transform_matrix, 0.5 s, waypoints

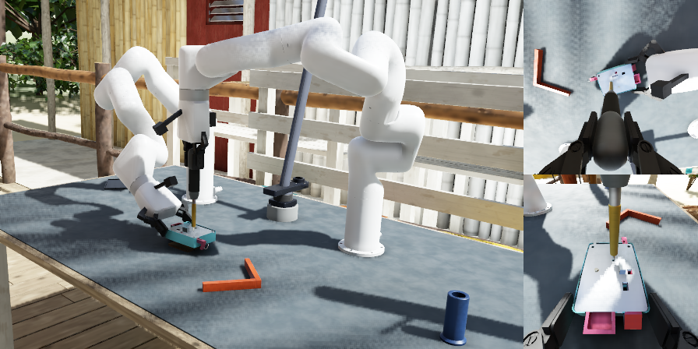R 394 -55 47, -3 86 -50, 100 3 0, 89. L 396 15 248, 0 1 -100, -26 -97 -1, 35. Camera 1287 1016 518, -74 -64 -22, -66 75 4
right matrix: -0.011 1.000 -0.029 0.394 0.504 0.031 0.863 -0.055 0.864 -0.005 -0.504 0.047; gripper: 0.089
left matrix: 0.966 -0.258 0.003 0.396 -0.258 -0.966 0.015 0.015 -0.001 -0.015 -1.000 0.248; gripper: 0.035

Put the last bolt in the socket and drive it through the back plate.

right matrix: -0.019 1.000 -0.020 0.393 0.509 0.027 0.861 -0.045 0.861 0.007 -0.509 0.041
left matrix: 0.966 -0.259 0.002 0.396 -0.259 -0.966 0.014 0.015 -0.001 -0.014 -1.000 0.248; gripper: 0.000
